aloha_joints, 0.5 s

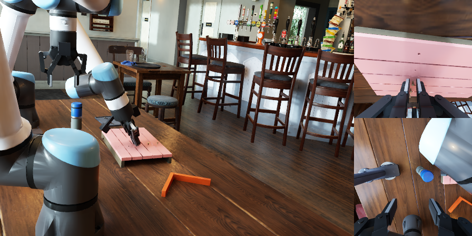R joints 58 -21 116 96 90 -22, 126 -60 1044, 0 0 -100, 98 -17 0, 64. L joints 50 22 120 160 111 47, 386 -45 825, 46 1 -89, 0 100 1, 13. Camera -118 -1096 1239, 52 81 -27, 85 -52 10
[0.877, 0.387, 2.092, 2.791, 1.942, 0.816, 0.16, 1.019, -0.366, 2.033, 1.675, 1.574, -0.376, 0.75]

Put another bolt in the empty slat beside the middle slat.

[0.845, 0.293, 2.104, 2.739, 1.921, 0.825, 0.17, 1.019, -0.366, 2.033, 1.675, 1.574, -0.376, 0.75]
